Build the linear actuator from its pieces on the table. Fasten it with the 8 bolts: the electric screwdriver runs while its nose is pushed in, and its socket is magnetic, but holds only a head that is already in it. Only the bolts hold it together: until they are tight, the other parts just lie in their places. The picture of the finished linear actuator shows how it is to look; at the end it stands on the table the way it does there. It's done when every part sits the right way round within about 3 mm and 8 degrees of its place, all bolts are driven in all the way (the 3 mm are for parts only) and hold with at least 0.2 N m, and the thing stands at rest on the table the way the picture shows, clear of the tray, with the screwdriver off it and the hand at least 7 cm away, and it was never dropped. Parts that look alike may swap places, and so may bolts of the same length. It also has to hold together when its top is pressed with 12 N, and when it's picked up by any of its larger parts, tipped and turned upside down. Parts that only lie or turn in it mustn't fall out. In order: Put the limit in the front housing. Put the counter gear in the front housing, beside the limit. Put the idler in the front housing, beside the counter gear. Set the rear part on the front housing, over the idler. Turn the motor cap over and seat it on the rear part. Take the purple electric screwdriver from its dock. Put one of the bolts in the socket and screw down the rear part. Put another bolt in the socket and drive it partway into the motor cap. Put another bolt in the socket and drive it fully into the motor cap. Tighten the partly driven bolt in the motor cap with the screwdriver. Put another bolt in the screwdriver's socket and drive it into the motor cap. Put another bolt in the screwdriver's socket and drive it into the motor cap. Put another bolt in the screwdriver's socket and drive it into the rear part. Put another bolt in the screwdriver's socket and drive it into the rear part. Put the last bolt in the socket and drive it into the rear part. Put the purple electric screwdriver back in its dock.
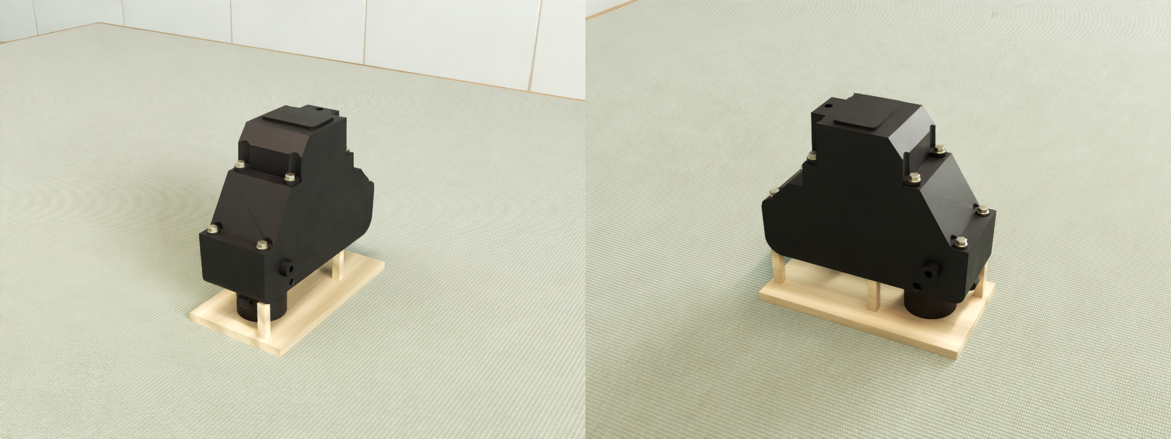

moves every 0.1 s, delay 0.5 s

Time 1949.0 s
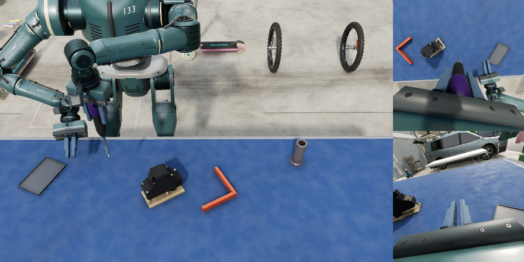C546 R392728444514524404401501486009e314697519 L433679430497600500405497531035e495631472

L537512499501509500500
L533527498500508500500
L530535498500507500500
L531538498500506499500
L532538497500507499500
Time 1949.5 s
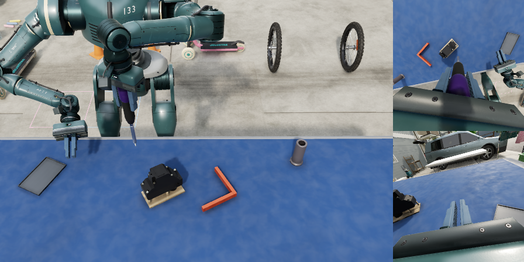C546 R392728444514524404401501486009e314697519 L454667430497600500411498545035e512627477

L530537498500507500500
L525534499500505500500
L516529499500504500500
L508521499
L502512499
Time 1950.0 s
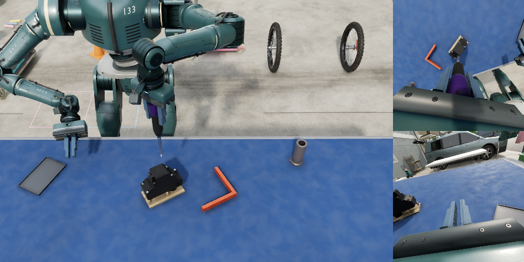C546 R392728444514524404401501486009e314697519 L475681428498600501420498559035e527635482

L500505500
hold
L500499500
hold
hold
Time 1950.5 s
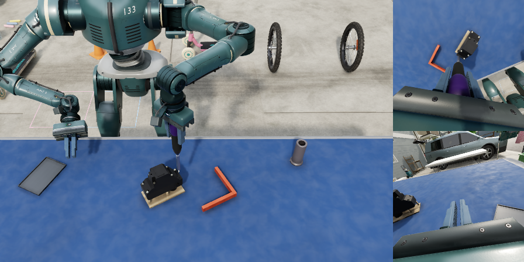C546 R392728444514524404401501486009e314697519 L486698427498600501425498567035e535644485

hold
hold
hold
hold
hold
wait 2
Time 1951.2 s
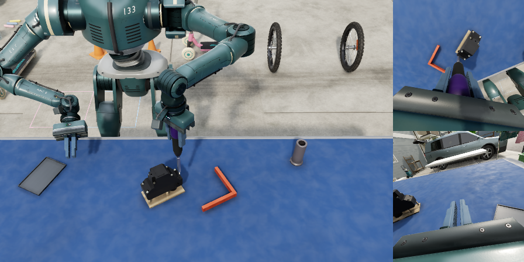C546 R392728444514524404401501486009e314697519 L486700427498600501425498567035e535645485

hold
hold
hold
hold
hold
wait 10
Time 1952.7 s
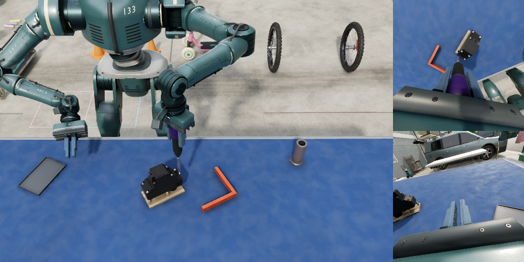C546 R392728444514524404401501486009e314697519 L486700427498600501425498567035e535645485

hold
hold
hold
hold
hold
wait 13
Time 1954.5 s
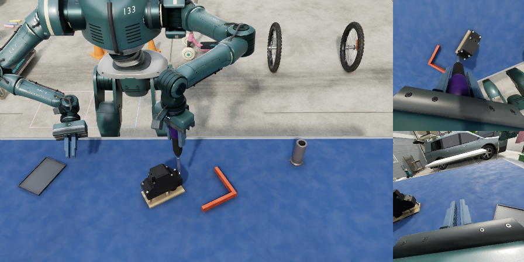C546 R392728444514524404401501486009e314697519 L486700427498600501425498566035e535645485

hold
hold
hold
hold
hold
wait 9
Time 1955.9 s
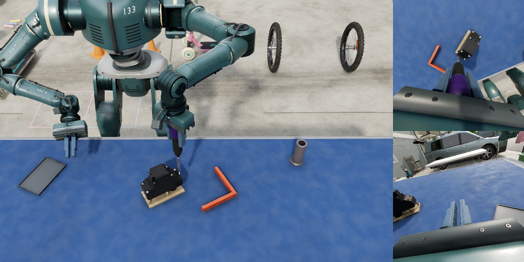C546 R392728444514524404401501486009e314697519 L486700427498600501425498566035e535645485

hold
hold
hold
hold
hold
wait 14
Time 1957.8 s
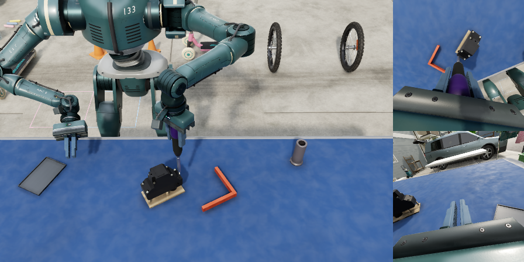C546 R392728444514524404401501486009e314697519 L486700427498600501425498566035e535645485

hold
hold
hold
hold
hold
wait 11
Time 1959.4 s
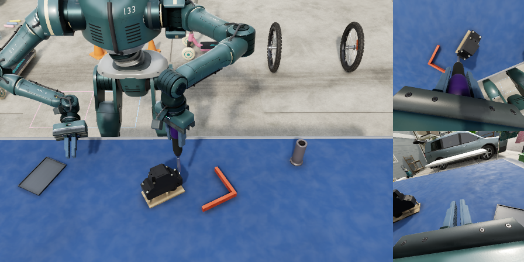C546 R392728444514524404401501486009e314697519 L486700427498600501425498566035e535645485

hold
hold
hold
hold
hold
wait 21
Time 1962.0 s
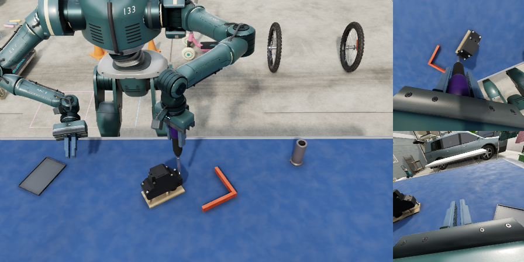C546 R392728444514524404401501486009e314697519 L486700427498600501425498566035e535645485

hold
hold
hold
hold
hold
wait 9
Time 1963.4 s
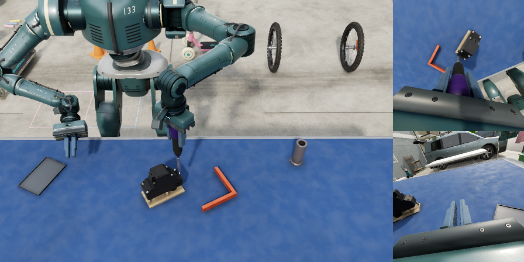C546 R392728444514524404401501486009e314697519 L486700427498600501425498566035e535645485

hold
hold
hold
hold
hold
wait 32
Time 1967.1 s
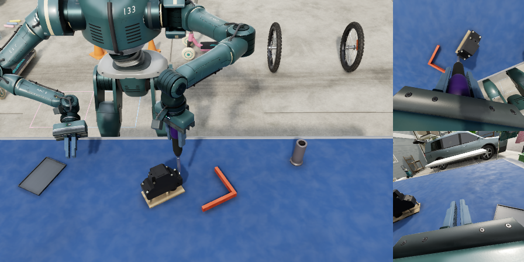C546 R392728444514524404401501486009e314697519 L486700427498600501425498566035e535645485

hold
hold
hold
hold
hold
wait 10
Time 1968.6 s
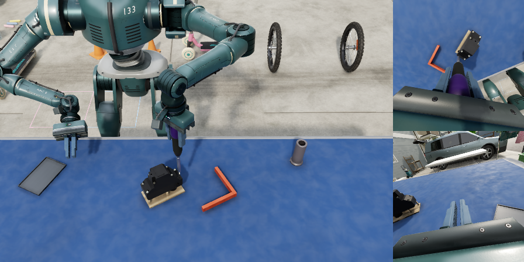C546 R392728444514524404401501486009e314697519 L486700427498600501425498566035e535645485

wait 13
L500500500
L500501499
L500503499
L500503500
L500504500
L501504500
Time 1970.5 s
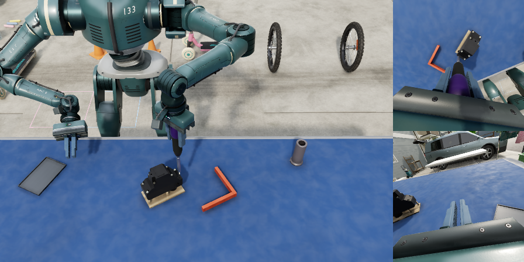C546 R392728444514524404401501486009e314697519 L486700427498600501425498566035e535645485

L501504500
L501504500
L501503500
L500503500
L499502500
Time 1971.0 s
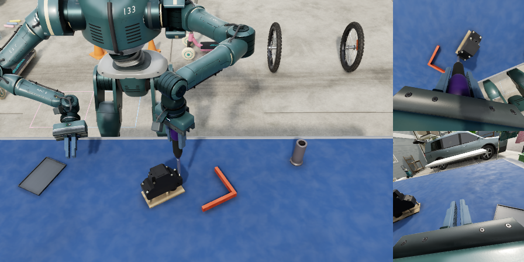C546 R392728444514524404401501486009e314697519 L486702427498600501425498567035e535646485

L499502501
L500501501
L501501501
L500502501
hold
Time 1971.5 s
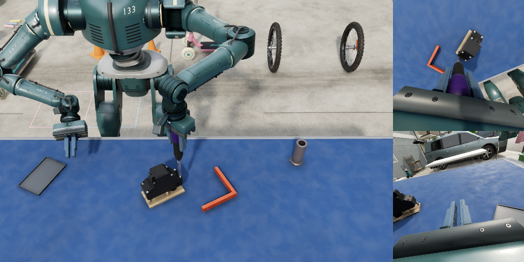C546 R392728444514524404401501486009e314697519 L486704426498600501425498567035e535647485

L500503500
L500499500
hold
hold
hold
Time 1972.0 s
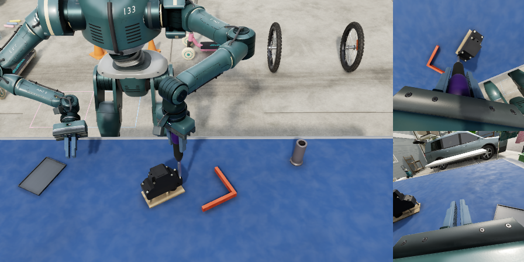C546 R392728444514524404401501486009e314697519 L486706427498600501425498567035e535647485

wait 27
L500500500
L499500500
L498500501
L499500501
L501500500
hold
L500499500
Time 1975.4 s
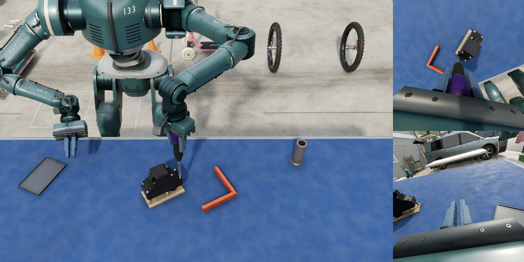C546 R392728444514524404401501486009e314697519 L486706427498600501425498567035e535647485

hold
L500501500
L500502500
L500502500
L500502500
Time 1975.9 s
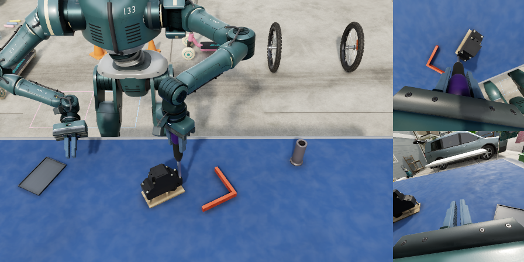C546 R392728444514524404401501486009e314697519 L486706427498600501425498567035e535648485

L500502500
L500501500
L500501500
L500502500
L499503500
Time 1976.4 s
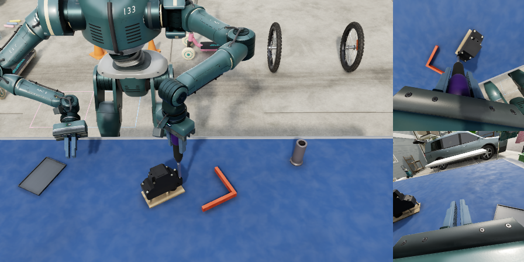C546 R392728444514524404401501486009e314697519 L486707427498600501425498567035e535648485

L500499500
hold
hold
hold
hold
hold
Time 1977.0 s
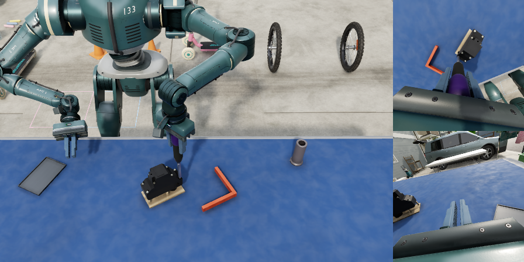C546 R392728444514524404401501486009e314697519 L486708427498600501425498566035e535648485

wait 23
L500501500
L500504500
L500505500
hold
hold
hold
hold
L500505500
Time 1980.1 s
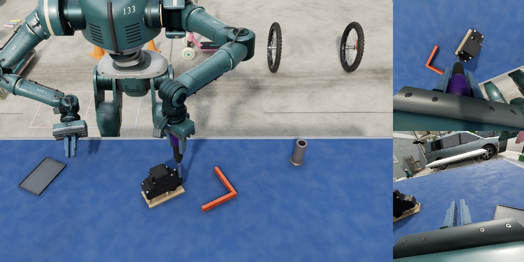C546 R392728444514524404401501486009e314697519 L486708427498600501425498567035e535648485

L500506500
hold
L500506500
hold
hold
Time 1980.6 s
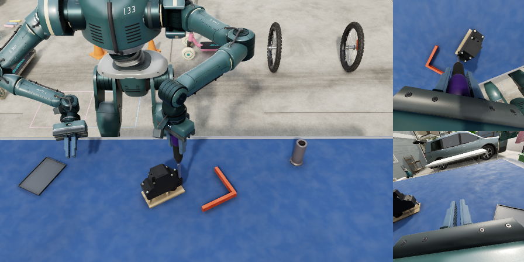C546 R392728444514524404401501486009e314697519 L486708427498600501425498566035e535649485

L500506500
hold
L500507500
hold
hold
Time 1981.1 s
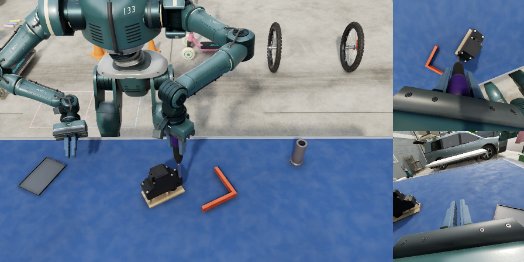C546 R392728444514524404401501486009e314697519 L486709427498600501425498566035e535649485

hold
hold
hold
L500507500
hold
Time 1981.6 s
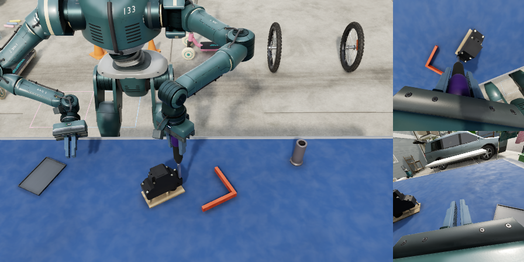C546 R392728444514524404401501486009e314697519 L486709427498600501425498566035e535649485

hold
hold
hold
hold
hold
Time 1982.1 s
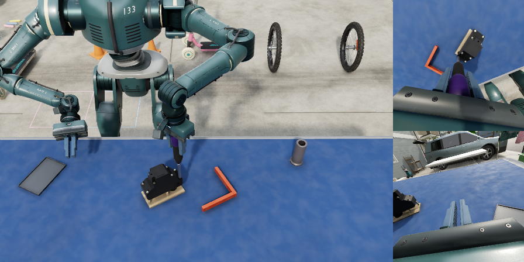C546 R392728444514524404401501486009e314697519 L486709427498600501425498566035e535649485

L500507500
hold
hold
hold
hold
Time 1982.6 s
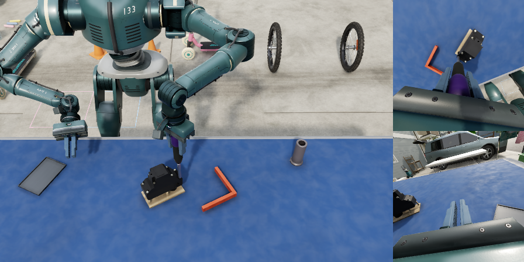C546 R392728444514524404401501486009e314697519 L486709427498600501425498566035e535649485

hold
hold
L500507500
hold
hold
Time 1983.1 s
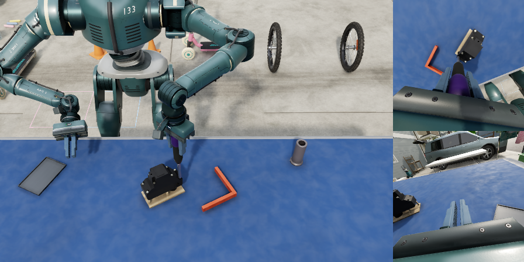C546 R392728444514524404401501486009e314697519 L486709427498600501425498566035e535649485

hold
hold
hold
L500507500
hold
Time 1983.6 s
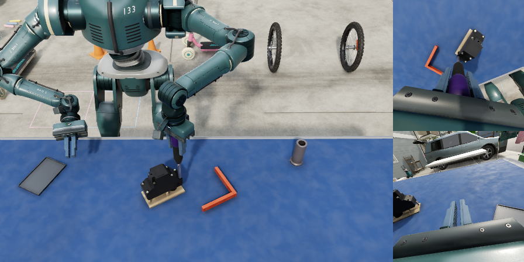C546 R392728444514524404401501486009e314697519 L486710427498600501425498566035e535649485

hold
hold
hold
L500507500
hold
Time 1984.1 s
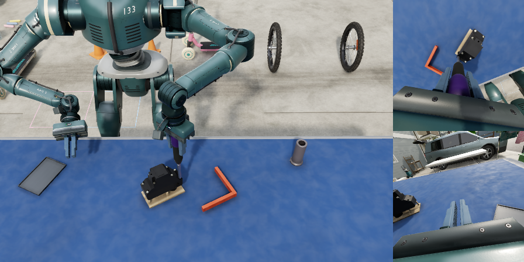C546 R392728444514524404401501486009e314697519 L486710427498600501425498566035e535649485

hold
hold
hold
L501507500
hold
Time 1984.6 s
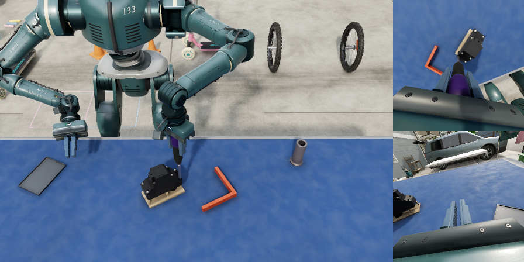C546 R392728444514524404401501486009e314697519 L486710427498600501425498566035e535649485

hold
L500507500
hold
hold
hold
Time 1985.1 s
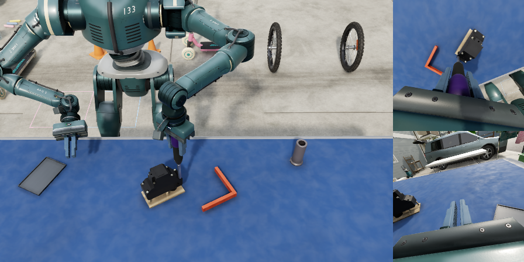C546 R392728444514524404401501486009e314697519 L486710427498600501425498566035e535649485

hold
hold
hold
hold
hold
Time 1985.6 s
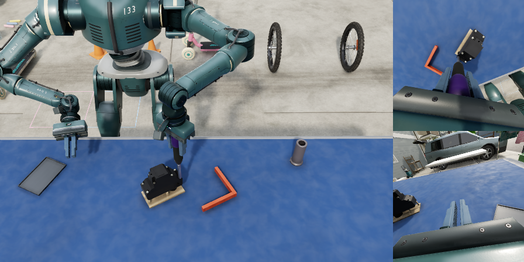C546 R392728444514524404401501486009e314697519 L486710427498600501425498566035e535649485

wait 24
L500501500500499500500
L501487500500497500500
L502480501500496500500
L501484501500497500500
hold
hold
hold
hold
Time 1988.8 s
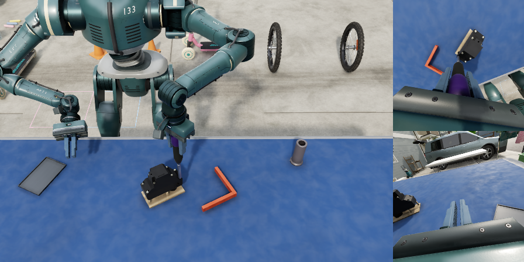C546 R392729444514524404401501486009e314697519 L486708427498600501424498565035e535649485

L500499500
hold
hold
hold
hold
hold
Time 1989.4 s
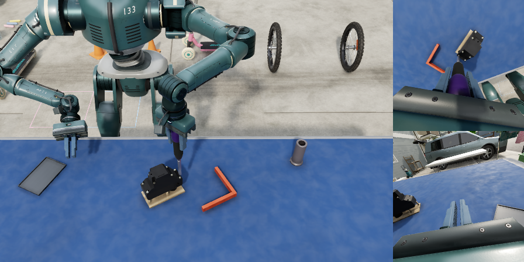C546 R392728444514524404401501486009e314697519 L487704427498600501422498563035e535647485

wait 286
L500497500
L501494501
L508490503500497500500
L518488505500494500500
L530489508500491500500
L539492512500489500500
L544495513500488500500
L546496513500487500500
L547496512500487500500
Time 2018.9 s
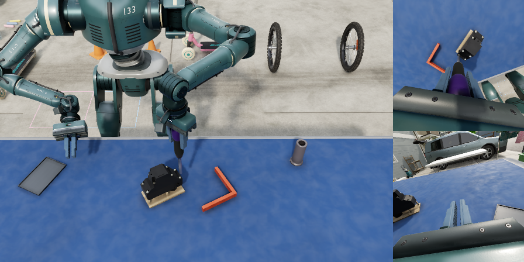C546 R392729444514524404401501486009e314697519 L488702428498600501421498562035e536646486

L548496512500487500500
L549496514501487500500
L549496515501487500500
L549495515500487500500
L548495515500487499500
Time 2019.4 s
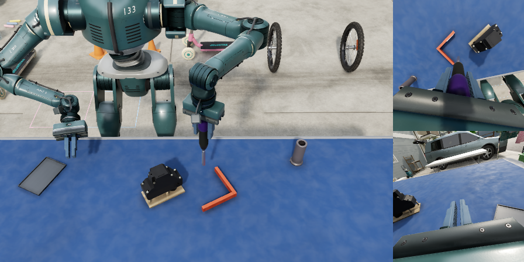C546 R392728444514524404401501486009e314697519 L509699434498600500410498544035e548647498

L547495513500486499500
L547495511500486500500
L548495511500487500500
L547496512500487499500
L547496514500487499500
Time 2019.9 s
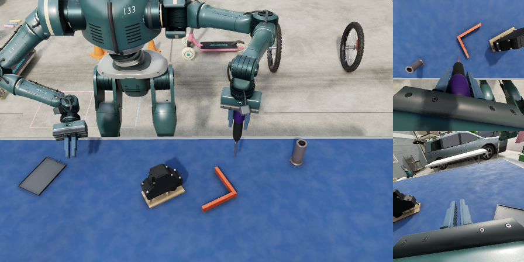C546 R392728444514524404401501486009e314697519 L537697441497600500402497520035e557648513

L547496516500487500500
L546497515500487500500
L544497513500487499500
L541496512500488499500e500495500
L536495510500490500500
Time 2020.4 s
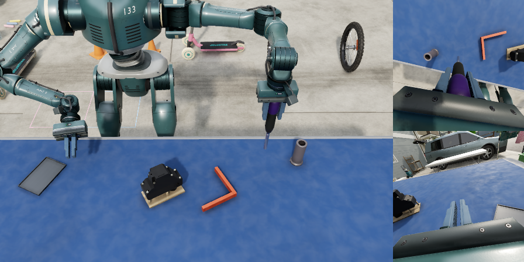C546 R392728444514524404401501486009e314697519 L560695447497600499400497497035e561650522

L524496507500493500500
L512498504500496499500
L504498501
L501498500
hold
